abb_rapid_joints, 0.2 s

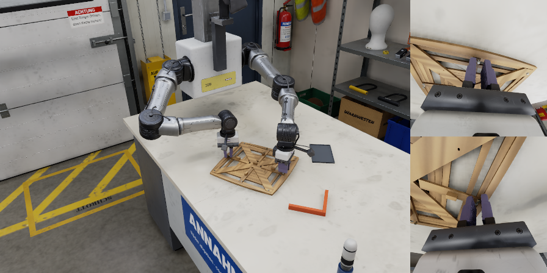R joints 72 44 -90 121 -108 86 -73, 416 -163 33, -1 0 -100, -50 -87 0, 14. L joints 80 -7 -92 35 85 -82 74, 657 -41 44, -1 0 -100, 51 -86 0, 14. Torso joints 235. Base. Camera 1524 -852 896, -77 40 -51, 49 87 -6
T_ROB_R: MoveAbsJ [71.8,43.9,-90.3,120.5,-107.8,85.7,-72.6], vmax, fine, tool0;
T_ROB_R: g_MoveTo 14.1;
T_ROB_L: MoveAbsJ [80.1,-7.1,-92.2,35.5,85.4,-81.6,73.7], vmax, fine, tool0;
T_ROB_L: g_MoveTo 13.7;
Set_torso [234.5];
Set_base [0.0,0.0,0.0];

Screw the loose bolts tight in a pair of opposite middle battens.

T_ROB_L: MoveAbsJ [79.3,-7.4,-92.2,34.7,84.9,-80.8,73.0], vmax, fine, tool0;
